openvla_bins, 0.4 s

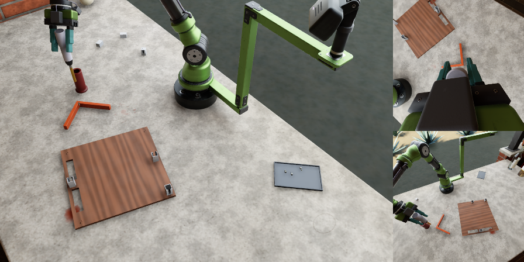R -450 -277 1232, -5 98 19, -99 -7 8, 39. Camera 970, 0 -68 -74

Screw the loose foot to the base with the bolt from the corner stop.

133 176 139 134 118 123 79
